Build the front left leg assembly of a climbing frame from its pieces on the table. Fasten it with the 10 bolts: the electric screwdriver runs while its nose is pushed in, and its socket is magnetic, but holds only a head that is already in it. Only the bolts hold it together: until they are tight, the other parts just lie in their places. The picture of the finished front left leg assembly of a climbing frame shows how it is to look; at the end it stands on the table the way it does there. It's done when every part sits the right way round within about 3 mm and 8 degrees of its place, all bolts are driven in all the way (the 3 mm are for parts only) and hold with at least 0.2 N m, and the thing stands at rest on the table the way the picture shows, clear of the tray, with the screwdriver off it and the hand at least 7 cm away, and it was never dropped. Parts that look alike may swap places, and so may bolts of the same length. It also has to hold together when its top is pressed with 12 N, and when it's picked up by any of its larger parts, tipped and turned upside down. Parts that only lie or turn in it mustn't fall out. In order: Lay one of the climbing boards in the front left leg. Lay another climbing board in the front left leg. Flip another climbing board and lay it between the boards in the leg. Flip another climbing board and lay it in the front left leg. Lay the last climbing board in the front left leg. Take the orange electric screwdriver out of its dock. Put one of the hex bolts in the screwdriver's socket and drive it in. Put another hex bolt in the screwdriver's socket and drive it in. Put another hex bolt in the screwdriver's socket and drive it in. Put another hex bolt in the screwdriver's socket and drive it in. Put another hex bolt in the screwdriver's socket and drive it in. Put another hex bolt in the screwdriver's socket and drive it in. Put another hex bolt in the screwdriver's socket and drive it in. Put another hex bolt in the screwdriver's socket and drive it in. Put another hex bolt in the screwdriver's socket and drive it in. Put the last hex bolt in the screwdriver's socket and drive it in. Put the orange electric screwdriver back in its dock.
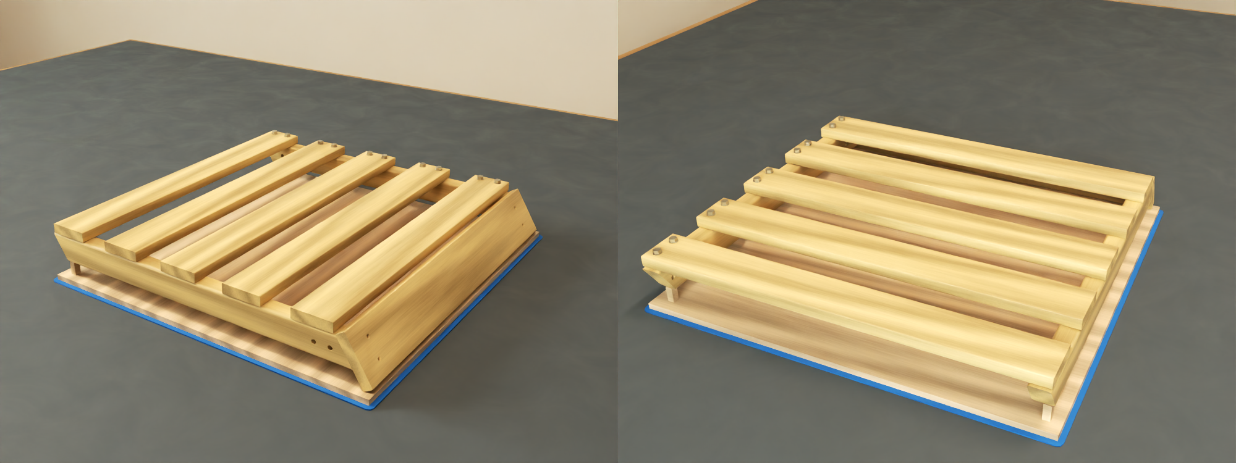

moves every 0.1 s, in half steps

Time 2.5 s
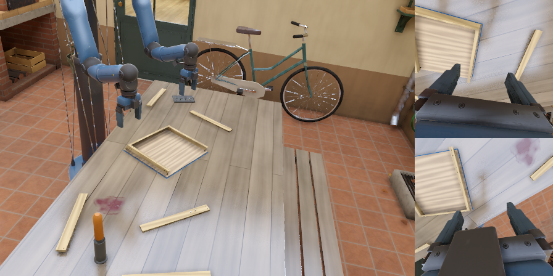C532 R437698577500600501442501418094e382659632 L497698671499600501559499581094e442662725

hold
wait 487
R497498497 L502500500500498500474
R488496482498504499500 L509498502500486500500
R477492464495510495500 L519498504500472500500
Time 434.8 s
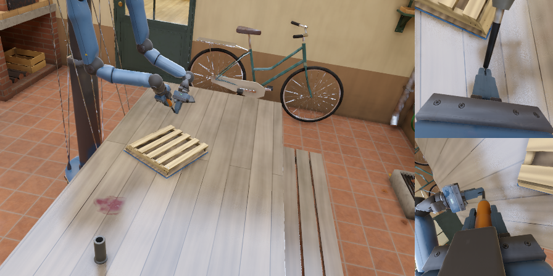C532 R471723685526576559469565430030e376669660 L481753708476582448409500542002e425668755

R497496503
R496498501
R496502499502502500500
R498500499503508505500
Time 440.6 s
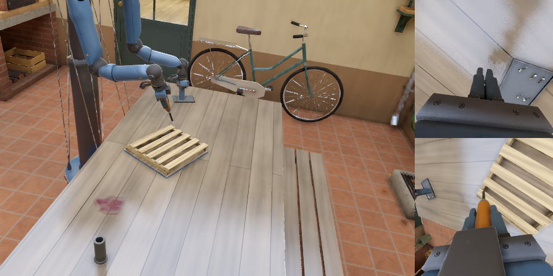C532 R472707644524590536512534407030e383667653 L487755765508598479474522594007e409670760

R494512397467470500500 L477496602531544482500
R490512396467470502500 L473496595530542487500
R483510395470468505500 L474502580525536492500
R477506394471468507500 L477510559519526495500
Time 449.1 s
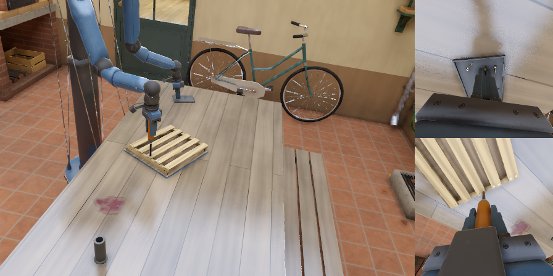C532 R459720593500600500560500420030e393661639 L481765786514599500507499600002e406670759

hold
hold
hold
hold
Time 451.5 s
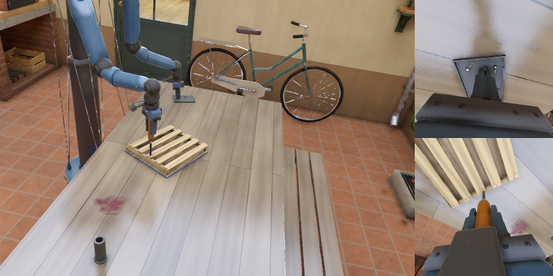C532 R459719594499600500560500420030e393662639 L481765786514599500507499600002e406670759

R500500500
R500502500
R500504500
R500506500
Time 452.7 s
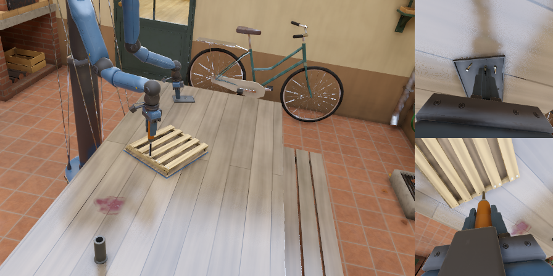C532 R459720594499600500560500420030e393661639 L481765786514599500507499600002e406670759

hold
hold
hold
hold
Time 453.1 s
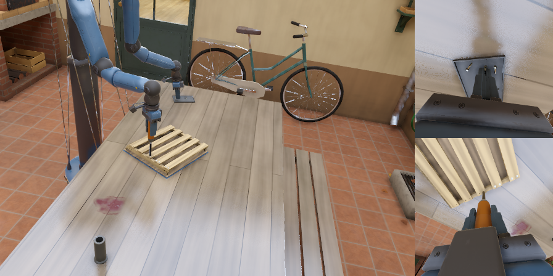C532 R459720594499600500560501420030e393661639 L481765786514599500507499600002e406670759

hold
hold
hold
hold
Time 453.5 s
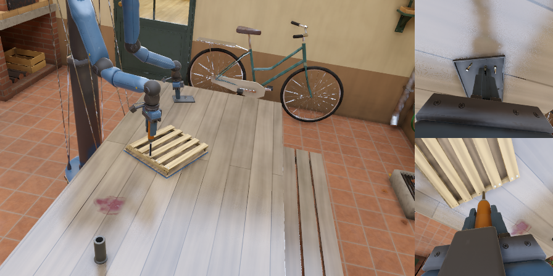C532 R459720594499600500560501420030e393661639 L481765786514599500507499600002e406670759

hold
hold
hold
hold
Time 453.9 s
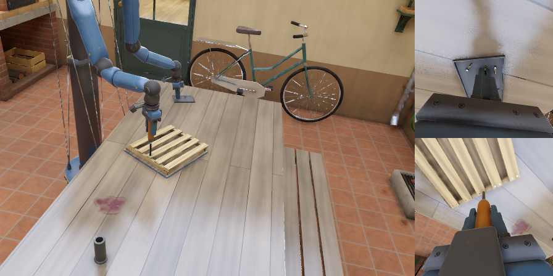C532 R459720594499600500560501420030e393661639 L481765786514599500507499600002e406670759

hold
hold
R500504500
R502496500
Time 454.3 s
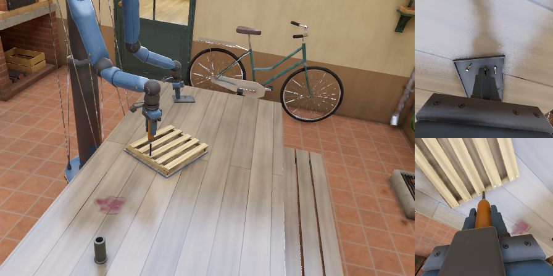C532 R459720594499600500560501420030e393661639 L481765786514599500507499600002e406670759

R502494500
R502494500
R500494500
R500494500
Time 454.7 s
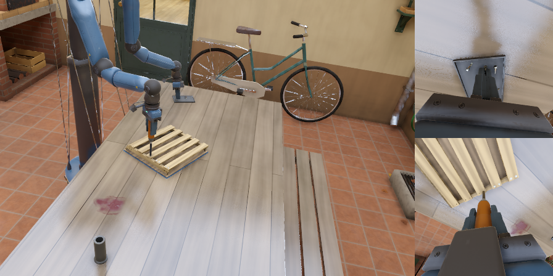C532 R459719593499600500560501420030e393662639 L481765786513599500507499600002e406670759

hold
R500498500
R500500500
R500502500
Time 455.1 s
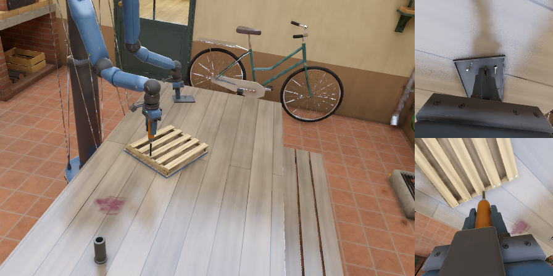C532 R459719593499600500560500420030e393661639 L481765786513599500507499600002e406670759

R500504500
R500506500
R500506502
R500510502
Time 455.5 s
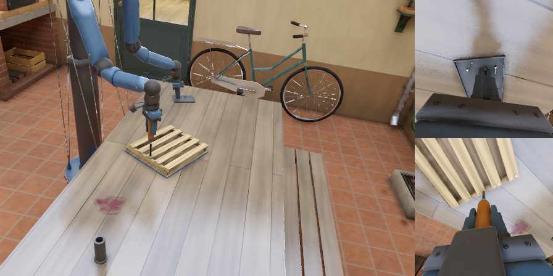C532 R459719593499600500560500420030e393661639 L481765786514599500507499600002e406670759

R500512500
R500512500
hold
hold
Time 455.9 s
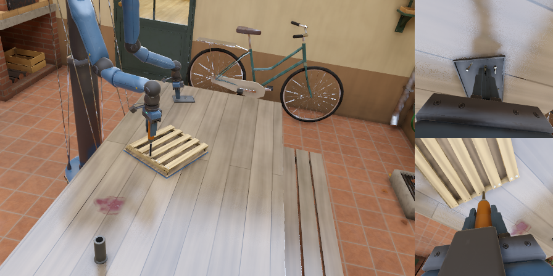C532 R459720593499600500560500420030e393661639 L481765786514599500507499600002e406670759

hold
hold
hold
hold
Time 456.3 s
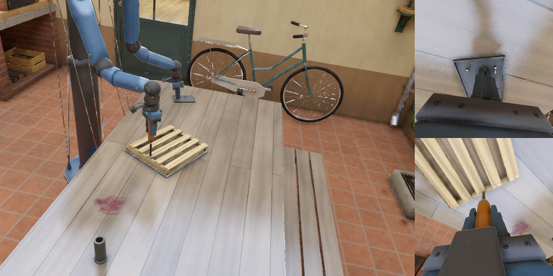C532 R459720593499600500560500420030e393661639 L481765786514599500507499600002e406670759

hold
hold
hold
hold
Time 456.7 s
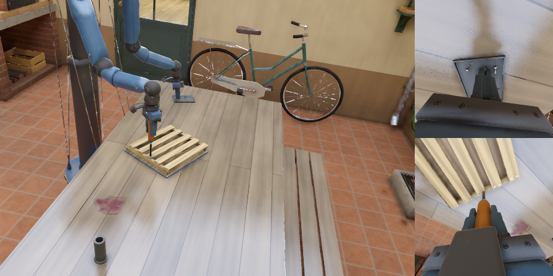C532 R459720593499600500560500420030e393661639 L481765786514599500507499600002e406670759

hold
hold
hold
hold
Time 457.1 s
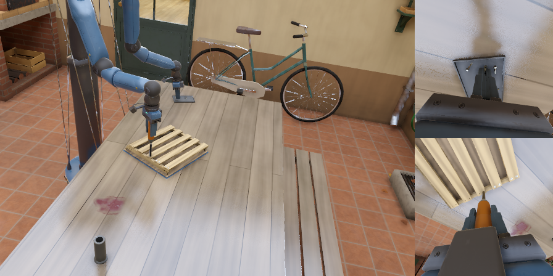C532 R459720593499600500560500420030e393661639 L481765786514599500507499600002e406670759

hold
L502486500
R500508500 L501468498
R500510500 L504456493498496500500
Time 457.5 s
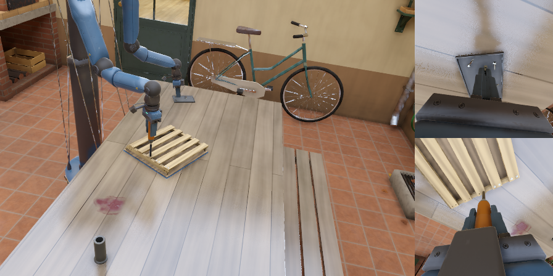C532 R459720593499600500560500420030e393661639 L481761786513599500507499600002e404670759

R500510500 L506454484494492501500
R500512500 L515468459486482503500
L525490432479472507500
L529504413474464510500
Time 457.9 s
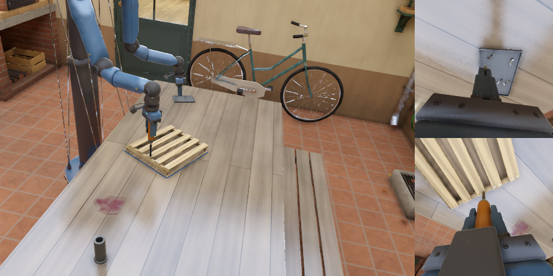C532 R459721593499600500560500420030e394661639 L485756775511599490490511599002e404670759

R500510500 L526506403472460513500
L521504398473458517500
L514502396474458521500
L508500395475460523500
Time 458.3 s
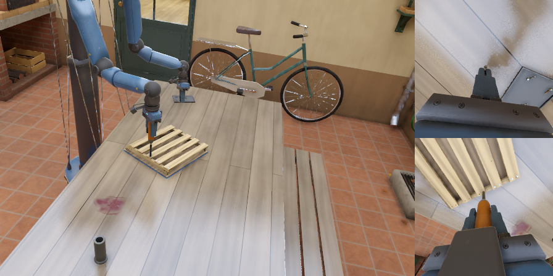C532 R459721593499600500560500420030e394661639 L489757754503596474457525587002e411670760

L502498395475460526500
L498496396478460530500
L492494395481462533500
L485490395484464537500
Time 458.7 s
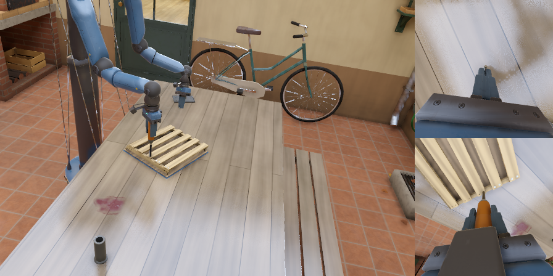C532 R459721593499600500560500420030e394661639 L487756731491591459429523566002e417670759

L480488398486464538500
L478488407488466538500
L477488419492472535500
L479490439496478528500
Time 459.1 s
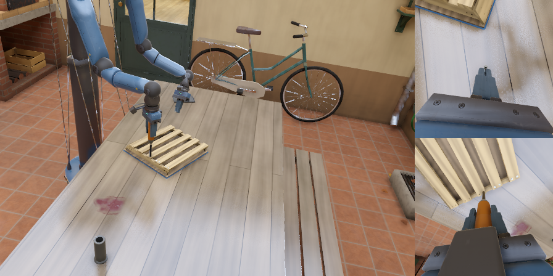C532 R459721593499600500560501420030e394661639 L482753712479584450412506547002e423669756

L486492460498486519500
L493496479498492511500
L498498492
hold
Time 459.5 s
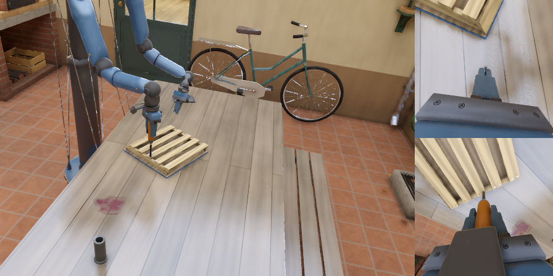C532 R459721593499600500560501420030e394661639 L481752708476582448409500542002e424668755

hold
hold
hold
hold
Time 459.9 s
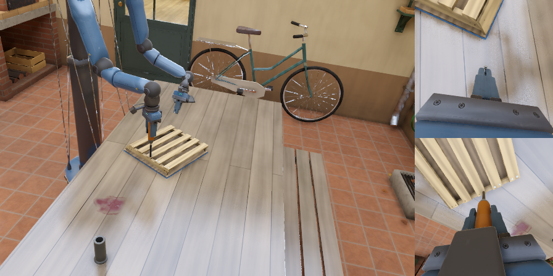C532 R459721593499600500560501420030e394661639 L481752708476582448409500542002e424668755

hold
hold
hold
hold
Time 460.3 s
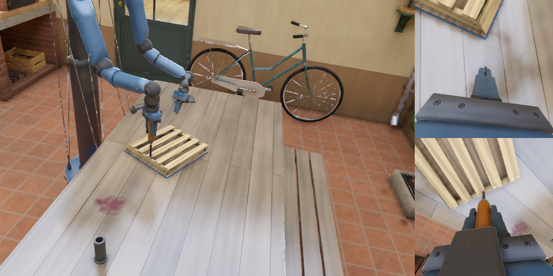C532 R459721593499600500561500421030e393661639 L481752708476582448409500542002e424668755

hold
hold
hold
hold
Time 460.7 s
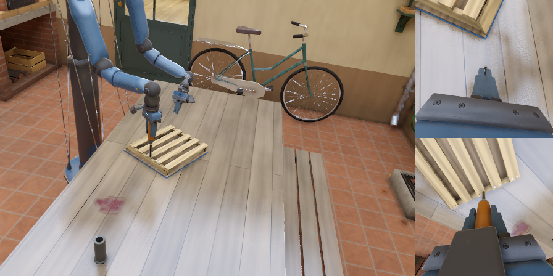C532 R459721593499600500560500420030e393661639 L481753708476582448409500542002e424668755

hold
hold
hold
hold
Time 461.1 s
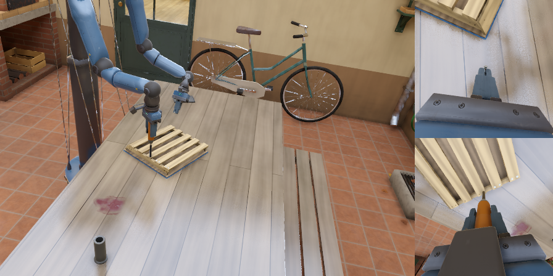C532 R459721593499600500560500420030e393661639 L481752708476582448409500542002e424668755

hold
hold
hold
hold
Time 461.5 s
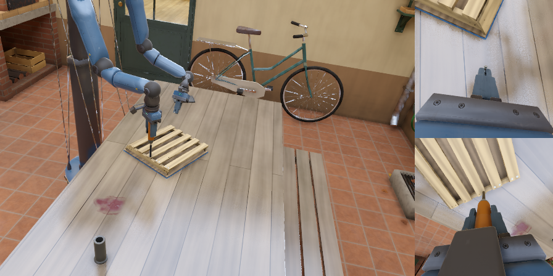C532 R459721593499600500560500420030e393661639 L481752708476582448409500542002e424668755

hold
hold
hold
R500506500
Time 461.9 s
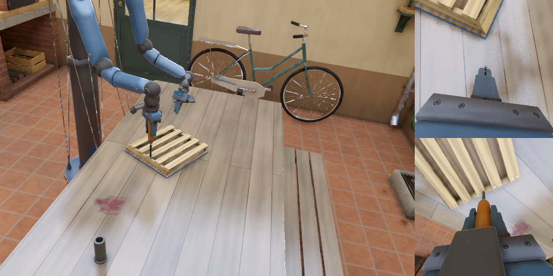C532 R459721593499600500560500420030e393661639 L481753708476582448409500542002e424668755

R500500502
R500496502
R500492500
R500482500
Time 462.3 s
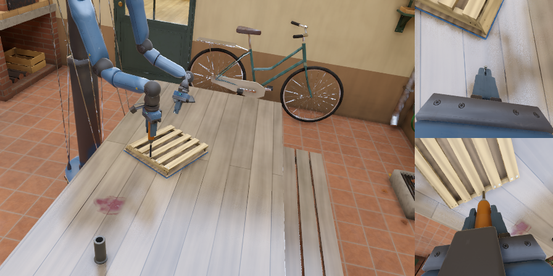C532 R459720593499600500560500420030e393662639 L481753708476582448409500542002e424668755

R500468500
R500460502
R499462502
R498470500
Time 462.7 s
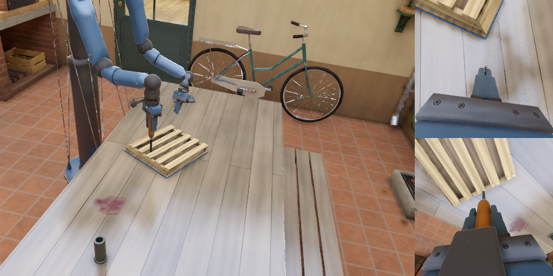C532 R459713593500600500560500420030e393661639 L481753708476582448409500542002e424668755

R500482500
R500488500
R500494500
hold
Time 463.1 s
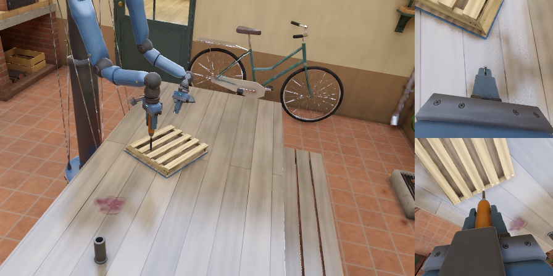C532 R459711593500600500560500420030e394661639 L481753708476582448409500542002e424668755

hold
hold
hold
hold
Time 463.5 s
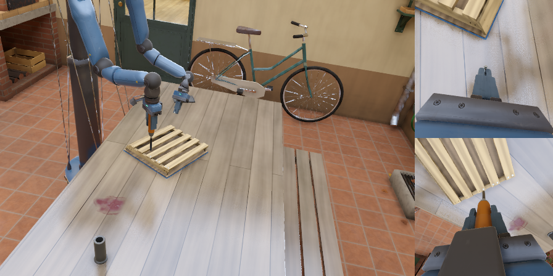C532 R459711593500600500560500420030e394661639 L481753708476582448409500542002e424668755

hold
hold
hold
hold
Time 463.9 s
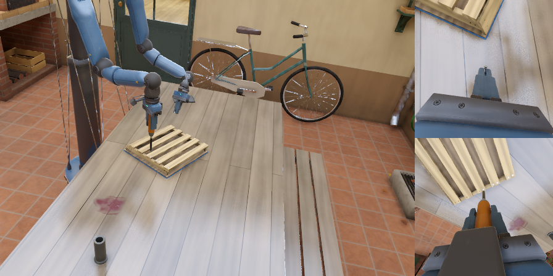C532 R459711593500600500560500420030e394661639 L481753708476582448409500542002e424668755

hold
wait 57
R505500513503504497500
R514504534507510494500
R522510557510520491500
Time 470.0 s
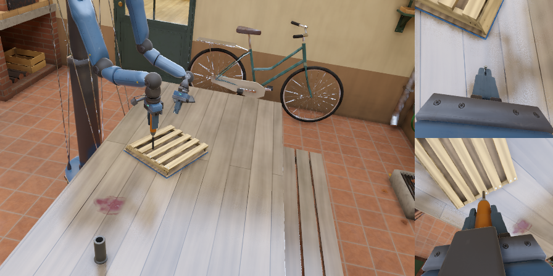C532 R461712598502600503555501417030e393662640 L481753708476582448409500542002e424668755

R529512577516528488500
R531510589520530487500
R527510594522532489500
R523508595522534491500
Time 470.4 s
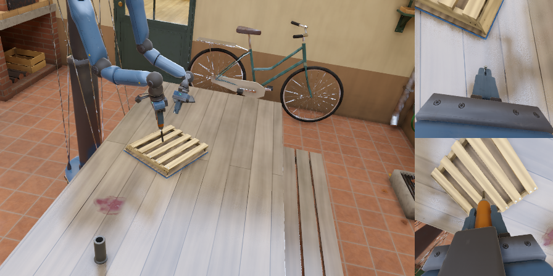C532 R468715618513598516535511407030e390664645 L481753708476582448409500542002e424668755

R518504594525532492500
R516504595527530494500
R513506598528530497500
R509506601529530501500
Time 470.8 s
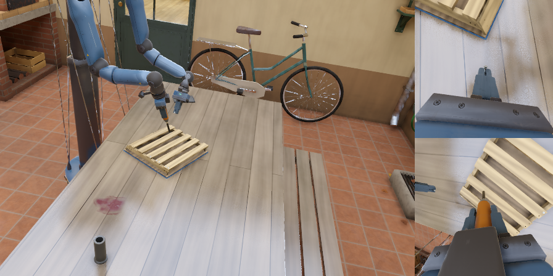C532 R471716639521593531513529405030e385667651 L481753708476582448409500542002e424668755

R506506601530530503500
R502504596530530505500
R498504595530528507500
R493502592531526509500
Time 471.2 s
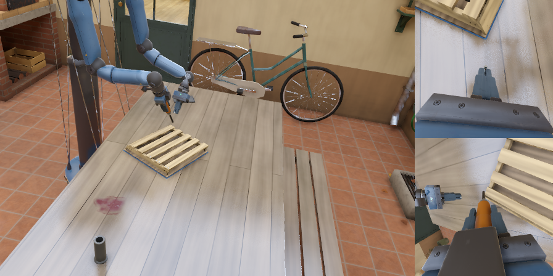C532 R471718657525586544493547412030e380668656 L481753708476582448409500542002e424668755

R490500587529526512500
R488498579528524512500
R488500571526522512500
R489504556519516510500
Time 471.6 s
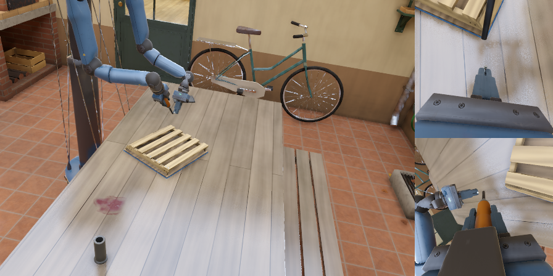C532 R469719677526578557471563428030e374669659 L481753708476582448409500542002e424668755

R495506540512510505500
R499504521507504503500
hold
R500498500
hold
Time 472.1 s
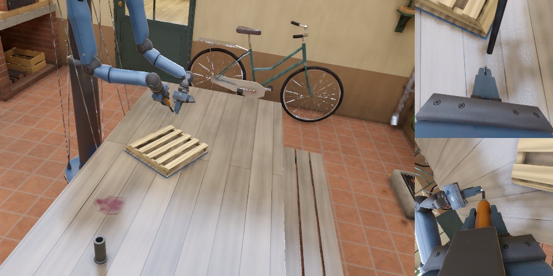C532 R468720681526576559468565431030e373669659 L481753708476582448409500542002e424668755

hold
hold
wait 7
R500498500
R504502509
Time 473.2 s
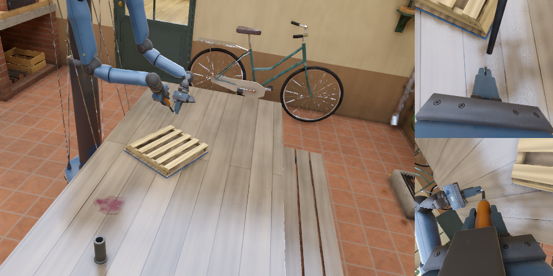C532 R469720681526576559468565431030e373669659 L481753708476582448409500542002e424668755

R509504520
R509508520
R508510515
R504506509 L500498500
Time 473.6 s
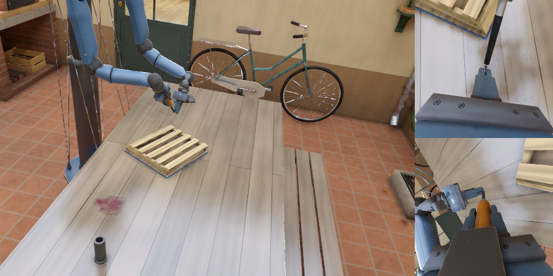C532 R471722685526576559468565431030e375669660 L481753708476582448409500542002e424668755

R501504506
hold
R500498502
R499498502
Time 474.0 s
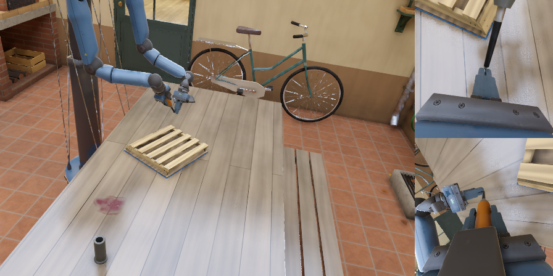C532 R471723685526576559468565431030e375669660 L481752708476582448409500542002e424668755

hold
R498500500
R501500498
R502500500
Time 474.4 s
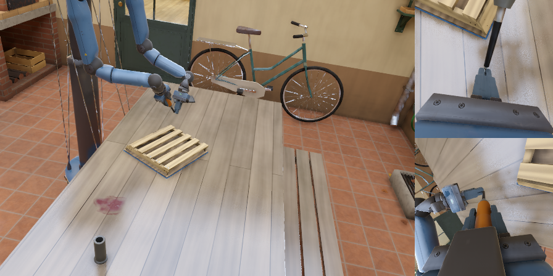C532 R471723685526576559468565431030e375669660 L481753708476582448409500542002e424668755

R502498501
R499498502
R497498503
hold
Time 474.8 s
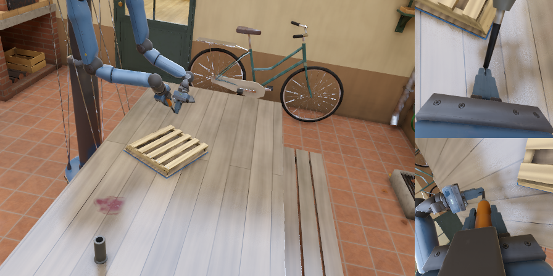C532 R471723686527576559468565431030e375669660 L481752708476582448409500542002e424668755

R496500499502500501500
R497498497503506505500
R500498498504512509500
R500498500500498500500
